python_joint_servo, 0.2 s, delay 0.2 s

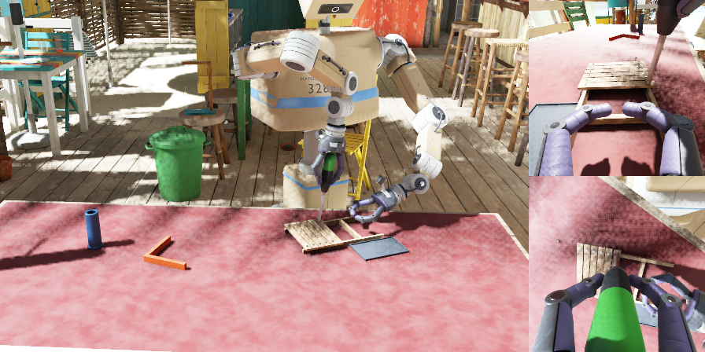R joints 109 0 -119 118 -64 7 113, 277 -131 159, -1 -15 -99, -2 99 -15, 29, tips 0 -24 145, 0 22 145. L joints 46 10 -82 54 -31 31 114, 354 -75 53, -9 -94 -34, -100 9 0, 12, tips 0 15 130, 0 -14 130. Torso joints 539. Base. Camera 1655 -1027 828, -83 41 -37, 44 90 0
right.servo_j([1.899, 0.000, -2.077, 2.059, -1.115, 0.126, 1.965])
right.gripper.move(0.029)
right.move_thumb(0.000, -0.024, 0.145)
right.move_index(0.000, 0.022, 0.145)
left.servo_j([0.795, 0.181, -1.428, 0.940, -0.538, 0.549, 1.997])
left.gripper.move(0.012)
left.move_thumb(0.000, 0.015, 0.130)
left.move_index(0.000, -0.014, 0.130)
torso.move(0.539)
base.move(0.000, 0.000, 0.000)

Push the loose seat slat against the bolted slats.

right.servo_j([1.901, 0.003, -2.075, 2.064, -1.117, 0.126, 1.970])
right.gripper.move(0.014)
right.move_thumb(0.000, 0.002, 0.134)
right.move_index(0.000, -0.015, 0.125)
left.servo_j([0.795, 0.181, -1.427, 0.941, -0.538, 0.548, 1.997])
left.move_index(0.000, -0.014, 0.131)
